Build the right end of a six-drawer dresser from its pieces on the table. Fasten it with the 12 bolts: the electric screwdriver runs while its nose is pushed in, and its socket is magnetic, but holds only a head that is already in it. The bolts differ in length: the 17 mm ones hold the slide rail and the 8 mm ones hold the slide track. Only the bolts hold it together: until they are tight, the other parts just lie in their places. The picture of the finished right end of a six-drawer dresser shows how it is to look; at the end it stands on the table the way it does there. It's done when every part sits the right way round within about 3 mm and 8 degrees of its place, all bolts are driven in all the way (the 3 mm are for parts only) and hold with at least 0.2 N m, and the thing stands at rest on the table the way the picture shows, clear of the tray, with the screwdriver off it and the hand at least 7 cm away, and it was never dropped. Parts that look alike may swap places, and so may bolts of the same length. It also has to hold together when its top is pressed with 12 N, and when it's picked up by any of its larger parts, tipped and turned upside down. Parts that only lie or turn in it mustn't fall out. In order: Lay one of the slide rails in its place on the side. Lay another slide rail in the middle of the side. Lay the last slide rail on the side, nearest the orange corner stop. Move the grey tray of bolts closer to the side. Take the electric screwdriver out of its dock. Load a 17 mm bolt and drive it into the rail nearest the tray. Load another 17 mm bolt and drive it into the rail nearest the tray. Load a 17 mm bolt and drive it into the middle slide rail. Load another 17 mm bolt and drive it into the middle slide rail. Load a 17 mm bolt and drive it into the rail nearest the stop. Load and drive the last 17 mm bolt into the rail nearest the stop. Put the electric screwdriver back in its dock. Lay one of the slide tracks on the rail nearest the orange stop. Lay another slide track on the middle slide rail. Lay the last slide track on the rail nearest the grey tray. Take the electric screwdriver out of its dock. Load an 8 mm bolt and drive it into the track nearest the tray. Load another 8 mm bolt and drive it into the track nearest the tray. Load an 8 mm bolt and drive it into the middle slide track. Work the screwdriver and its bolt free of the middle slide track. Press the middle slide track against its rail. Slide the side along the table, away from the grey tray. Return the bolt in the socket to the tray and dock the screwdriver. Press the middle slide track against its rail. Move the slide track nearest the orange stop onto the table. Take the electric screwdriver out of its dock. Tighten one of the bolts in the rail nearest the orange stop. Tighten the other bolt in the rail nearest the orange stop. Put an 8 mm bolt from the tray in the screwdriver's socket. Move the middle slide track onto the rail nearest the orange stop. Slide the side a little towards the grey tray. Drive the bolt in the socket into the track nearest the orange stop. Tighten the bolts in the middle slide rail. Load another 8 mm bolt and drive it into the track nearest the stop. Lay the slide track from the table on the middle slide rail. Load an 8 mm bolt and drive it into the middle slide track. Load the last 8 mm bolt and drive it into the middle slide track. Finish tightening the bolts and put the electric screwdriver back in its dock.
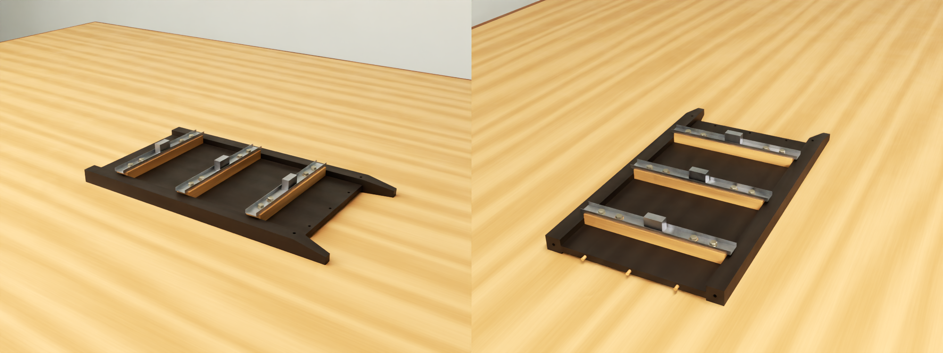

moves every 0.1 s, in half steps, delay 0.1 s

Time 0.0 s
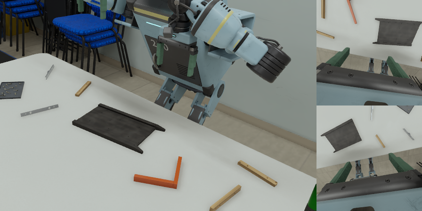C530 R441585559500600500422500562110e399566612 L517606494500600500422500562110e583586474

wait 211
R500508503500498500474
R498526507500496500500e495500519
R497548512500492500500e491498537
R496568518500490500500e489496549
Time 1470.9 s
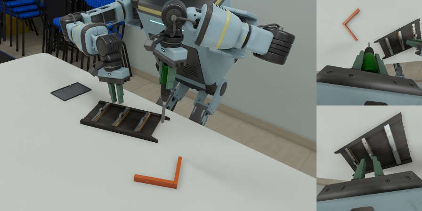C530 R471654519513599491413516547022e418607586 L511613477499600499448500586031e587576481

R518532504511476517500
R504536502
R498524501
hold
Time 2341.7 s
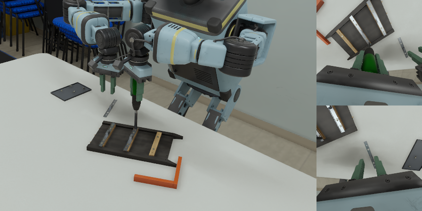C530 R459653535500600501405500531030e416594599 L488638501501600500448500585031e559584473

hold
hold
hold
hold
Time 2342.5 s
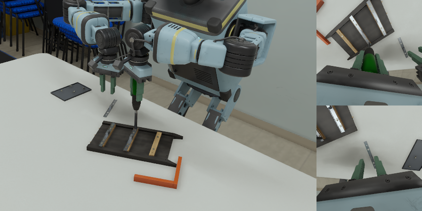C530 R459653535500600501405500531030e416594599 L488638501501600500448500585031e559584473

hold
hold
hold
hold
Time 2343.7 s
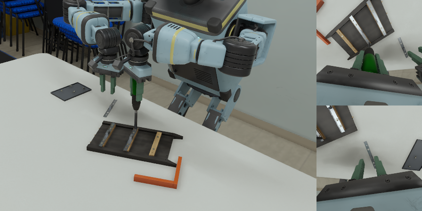C530 R459653535500600501405500531030e416594599 L488638501501600500448500585031e559584473

hold
L498498501
hold
hold
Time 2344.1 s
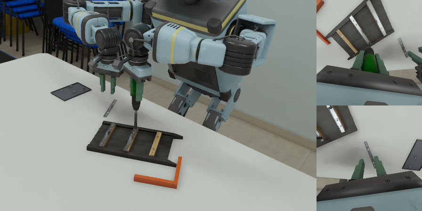C530 R459653535500600501405500531030e416594599 L487638501501600500448501585031e559583474

hold
hold
hold
hold
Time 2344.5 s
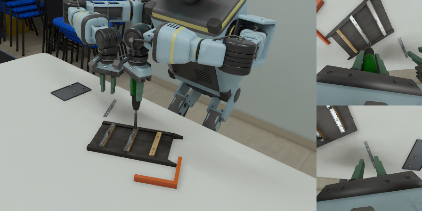C530 R459653535500600501405500531030e416594599 L487638501501600500448501585031e559583474

hold
hold
hold
hold
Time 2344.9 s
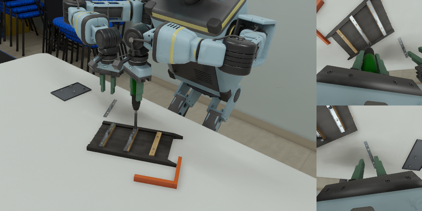C530 R459653535500600501405500531030e416594599 L487638501501600500448501585031e559583474

hold
hold
hold
hold
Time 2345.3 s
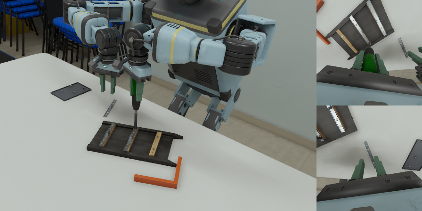C530 R459653535500600501405500531030e416594599 L487638501501600500448501585031e559583474

hold
hold
hold
hold
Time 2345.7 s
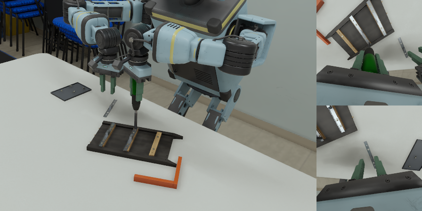C530 R459653535500600501405500531030e416594599 L487638501501600500448501585031e559583474

hold
hold
hold
hold
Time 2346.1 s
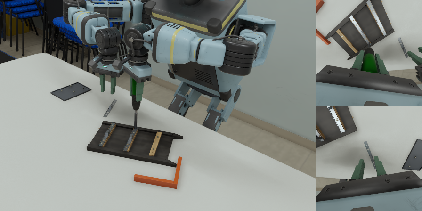C530 R459653535500600501405500531030e416594599 L487638501501600500448501585031e559583474

hold
hold
hold
hold
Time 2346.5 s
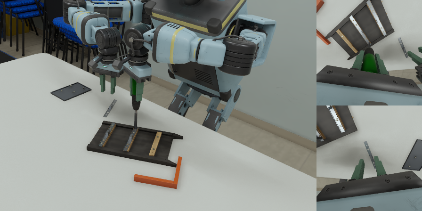C530 R459653535500600501405500531030e416594599 L487638501501600500448501585031e559583474

hold
hold
hold
hold
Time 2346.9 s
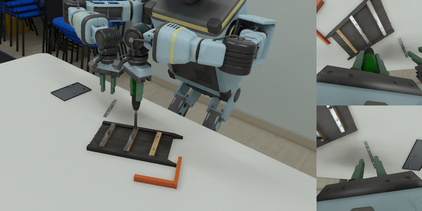C530 R459653535500600501405500531030e416594599 L487638501501600500448501585031e559583474

hold
hold
hold
hold
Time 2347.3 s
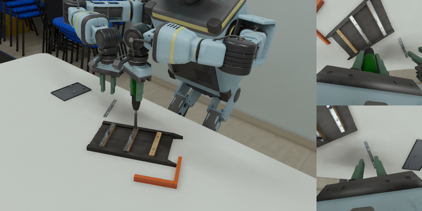C530 R459653535500600501405500531030e416594599 L487638501501600500448501585031e559583474

hold
hold
hold
hold
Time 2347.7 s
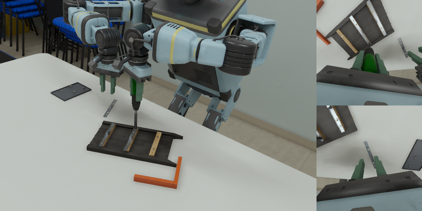C530 R459653535500600501405500531030e416594599 L487638501501600500448501585031e559583474

hold
hold
hold
hold
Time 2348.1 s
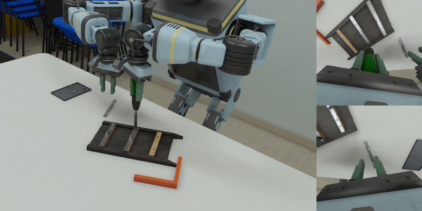C530 R459653535500600501405500531030e416594599 L487638501501600500448501585031e559583474

hold
hold
hold
hold
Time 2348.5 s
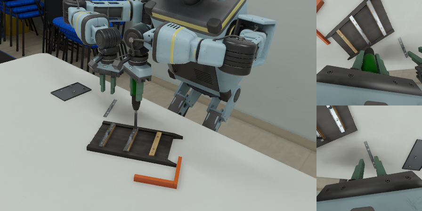C530 R459653535500600501405500531030e416594599 L487638501501600500448501585031e559583474

hold
hold
hold
hold
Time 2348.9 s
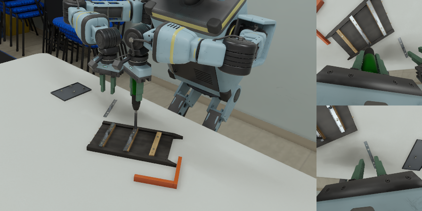C530 R459653535500600501405500531030e416594599 L487638501501600500448501585031e559583474

hold
hold
hold
hold
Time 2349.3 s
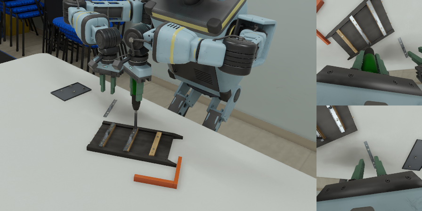C530 R459653535500600501405500531030e416594599 L487638501501600500448501585031e559583474

hold
hold
hold
hold
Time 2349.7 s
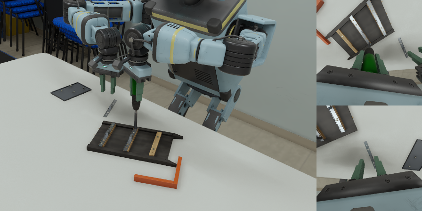C530 R459653535500600501405500531030e416594599 L487638501501600500448501585031e559583474

hold
L500498500
L502498499
hold
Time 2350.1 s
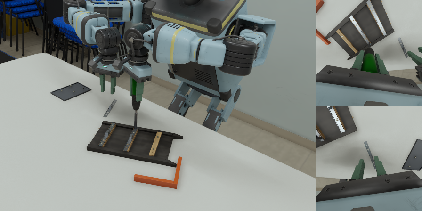C530 R459653536500600501405500531030e416594599 L488638501501600500448500585031e559583473

hold
L500498500
hold
hold
